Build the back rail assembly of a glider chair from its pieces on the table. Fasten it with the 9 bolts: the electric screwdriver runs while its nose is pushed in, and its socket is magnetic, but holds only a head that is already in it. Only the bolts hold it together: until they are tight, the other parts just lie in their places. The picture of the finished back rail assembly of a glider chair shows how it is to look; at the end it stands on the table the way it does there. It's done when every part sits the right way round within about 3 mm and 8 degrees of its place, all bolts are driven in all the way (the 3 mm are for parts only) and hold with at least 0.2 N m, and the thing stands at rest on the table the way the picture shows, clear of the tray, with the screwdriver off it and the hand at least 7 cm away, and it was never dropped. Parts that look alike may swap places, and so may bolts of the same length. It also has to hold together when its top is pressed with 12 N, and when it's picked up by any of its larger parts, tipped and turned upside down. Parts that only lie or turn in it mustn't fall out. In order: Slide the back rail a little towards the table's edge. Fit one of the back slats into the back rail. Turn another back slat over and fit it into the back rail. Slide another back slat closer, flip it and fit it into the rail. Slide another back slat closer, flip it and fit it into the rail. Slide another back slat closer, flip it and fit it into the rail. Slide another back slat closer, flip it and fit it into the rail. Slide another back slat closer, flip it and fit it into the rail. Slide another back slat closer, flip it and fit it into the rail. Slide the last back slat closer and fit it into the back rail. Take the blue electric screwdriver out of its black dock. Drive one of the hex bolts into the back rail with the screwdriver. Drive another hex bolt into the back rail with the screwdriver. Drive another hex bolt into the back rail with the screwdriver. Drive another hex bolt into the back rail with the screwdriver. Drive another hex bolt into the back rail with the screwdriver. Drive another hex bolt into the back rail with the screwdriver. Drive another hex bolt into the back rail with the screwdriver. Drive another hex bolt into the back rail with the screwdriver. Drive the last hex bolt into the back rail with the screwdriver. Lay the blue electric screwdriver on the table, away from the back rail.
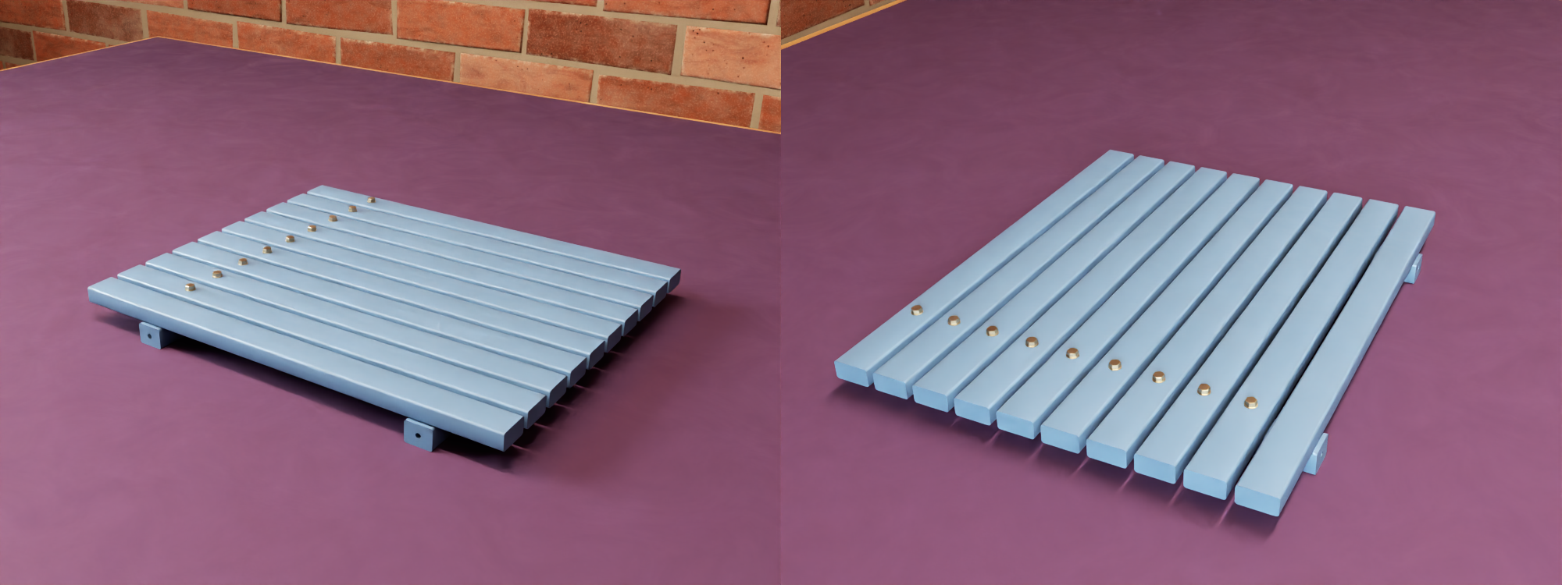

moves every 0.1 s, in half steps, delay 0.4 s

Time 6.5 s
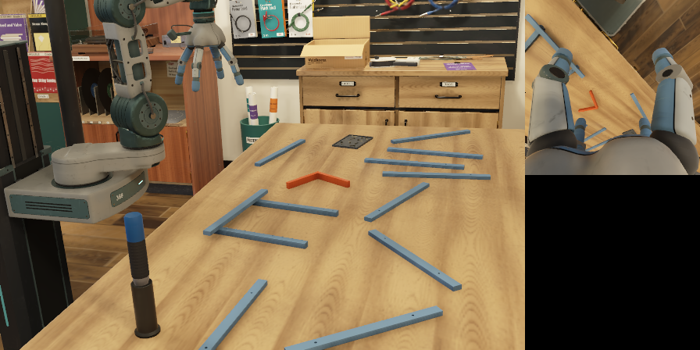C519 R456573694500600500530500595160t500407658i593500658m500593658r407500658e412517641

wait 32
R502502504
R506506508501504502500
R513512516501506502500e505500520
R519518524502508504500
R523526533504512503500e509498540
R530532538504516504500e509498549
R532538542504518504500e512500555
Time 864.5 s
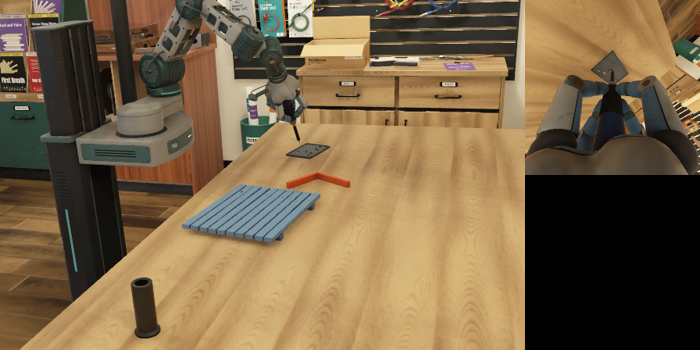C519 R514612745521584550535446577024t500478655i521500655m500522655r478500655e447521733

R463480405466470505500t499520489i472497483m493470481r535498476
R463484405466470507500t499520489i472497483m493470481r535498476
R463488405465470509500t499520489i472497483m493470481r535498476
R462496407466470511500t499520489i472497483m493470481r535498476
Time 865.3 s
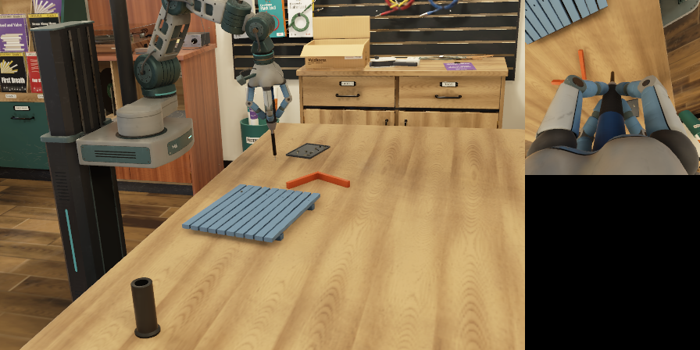C519 R498603705505599511499489599024t500478655i521500655m500522655r478500655e437519736

R479512448480482511500t499520490i472498483m493470481r536498476
R485512459484486509500t499520489i472498483m493470481r535498476
R488510468488490508500t499520489i472498483m493470481r535498477
R491508478491492505500t499520489i472498483m493469481r535498476
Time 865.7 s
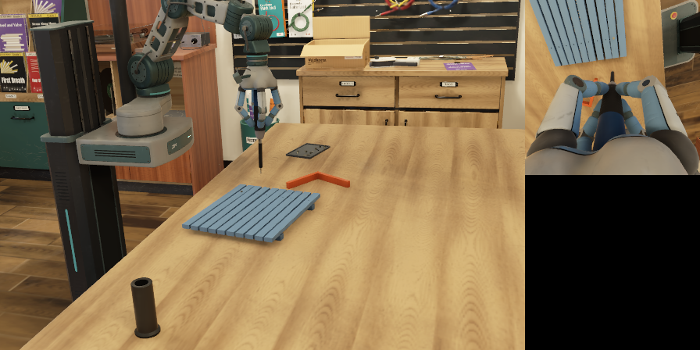C519 R490604686497600491479508597024t500478655i521500655m500522655r478500655e438521736

R493506483t499520489i472498483m493469481r535498476
R494502489496498501500t499520489i472498483m493469481r535498476
R498502492497498503500t499520489i472498483m493469481r535498476
R501500496t499520489i472498483m493469481r535498476
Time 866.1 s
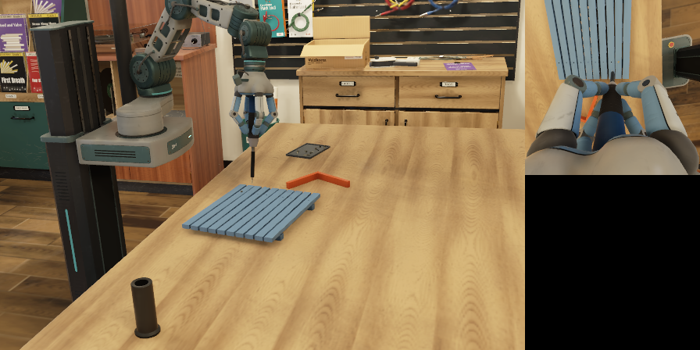C519 R486607677492598480468516593024t500478655i521500655m500522655r478500655e440522735

Rt499520489i472498483m493469481r535498476
Rt499520489i472498483m493469481r535498476
Rt499520489i472498483m493469481r535498476
Rt499520490i472498483m493469481r535498477
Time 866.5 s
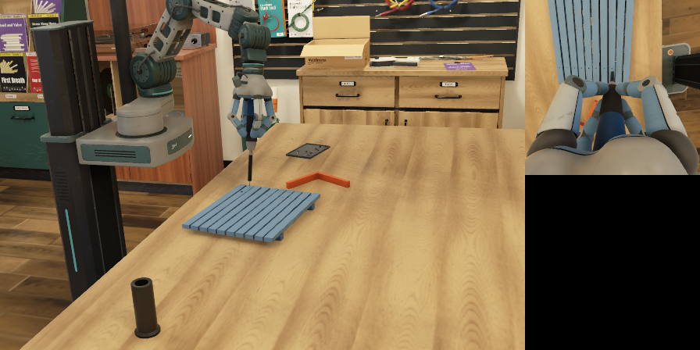C519 R485608674491597477465519592024t500478655i521500655m500522655r478500655e441522735

Rt499520490i472498483m493469481r535498477
Rt499520490i472498483m493469481r535498476
Rt499520489i472498483m493469481r535498476
Rt499520489i472498483m493469481r535498476
Rt499520489i472498483m493469481r535498476
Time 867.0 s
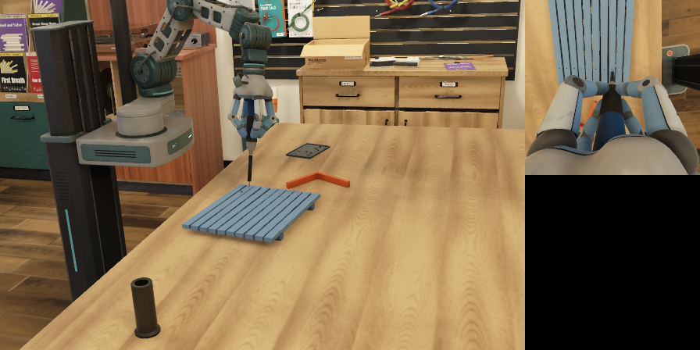C519 R485608674490597477465519592024t500478655i521500655m500522655r478500655e442523734

Rt499520489i472498483m493469481r535498476
Rt499520489i472498483m493469480r535498476
R500500500t499520489i472498483m493469480r535498476
R501502496t499520489i472498483m493469480r535498476
R501506491t499520490i472498483m493469481r535498477
R501508489503500501500t499520489i472498483m493469480r535498476
R501508491t499520489i472498483m493469480r535498476
R501506496t499520489i472498483m493469480r535498476
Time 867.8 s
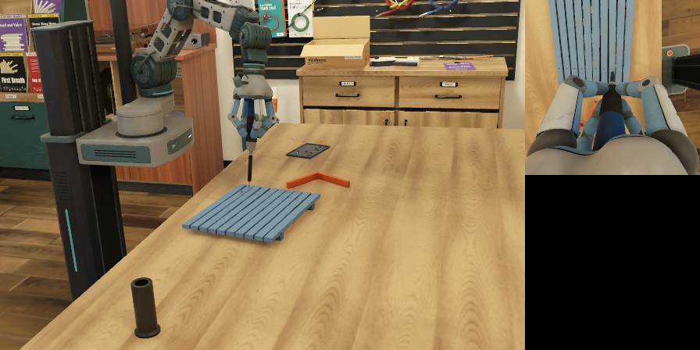C519 R485608674491597477465519592024t500478655i521500655m500522655r478500655e442523734

R500504500t499520489i472498483m493469480r535498476
R498504501t499520489i472498483m493469480r535498476
R500504500t499520489i472498483m493469480r535498476
R503502503t499520489i472498483m493469480r535498476
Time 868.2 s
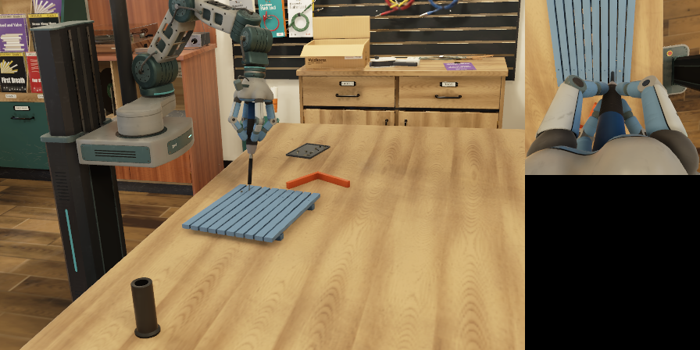C519 R485610672490597478465517592024t500478655i521500655m500522655r478500655e443524733

R503498503502500499500t499520489i472498483m493469480r535498476
R498496494508500498500t499520490i472498483m493469481r535498476
R493494483513500494500t499519490i472498483m493469481r535498476
R488494475518500492500t499519490i472498483m493469481r535498476
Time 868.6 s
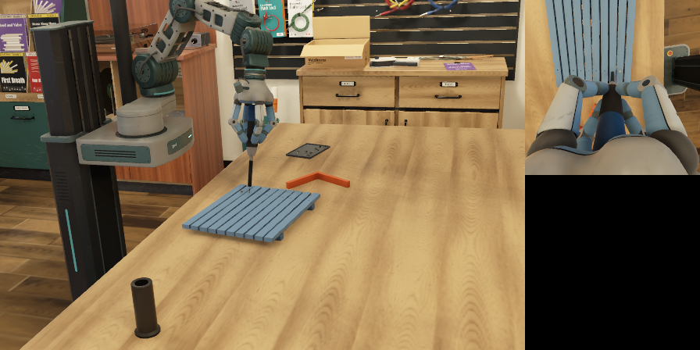C519 R485611672490597478465517592024t500478655i521500655m500522655r478500655e443524732

R486494471520500489500t499519490i472498483m493469481r536498476
R487496473518500490500t499519490i472498483m493469481r535498476
R488498476515500493500t499519489i472498483m493469480r535498476
R491500480513500494500t499519489i472498483m493469480r535498476
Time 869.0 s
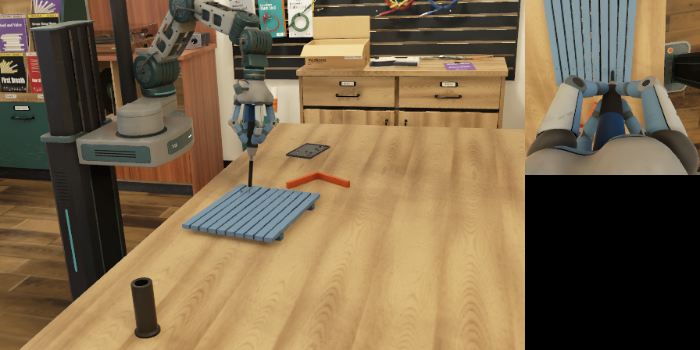C519 R485611671492598482465514593024t500478655i521500655m500522655r478500655e443524730

R496502482511500494500t499519489i472498483m493469480r535498476
R496500489t499519490i472498483m493469480r535498476
Rt499519490i472498483m493469480r535498476
Rt499519490i472498483m493469480r535498476
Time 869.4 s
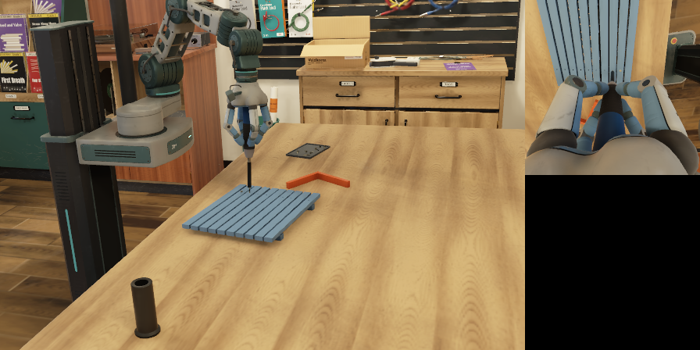C519 R483611666497600495466504594024t500478655i521500655m500522655r478500655e442524723

Rt499519490i472498483m493469480r535498476
Rt499519490i472498483m493469480r535498476
Rt499519490i472498483m493469480r535498476
Rt499519490i472498483m493469480r535498476
